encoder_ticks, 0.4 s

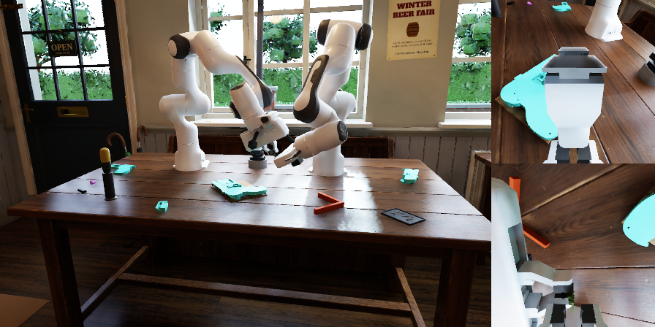R joints 25 19 30 127 31 16 45, 419 135 184, -1 47 -88, -38 -82 -43, 12. L joints -35 16 42 142 55 67 -137, 423 163 159, -38 -81 -45, -93 33 19, 6. Camera 1712 312 474, -94 -21 -25, -21 98 -2
2328,2262,2387,3498,2396,2235,2566,12,1649,2224,2525,3664,2674,2806,491,6

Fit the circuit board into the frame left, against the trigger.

2338,2272,2380,3494,2387,2225,2572,12,1648,2225,2524,3664,2674,2806,491,7
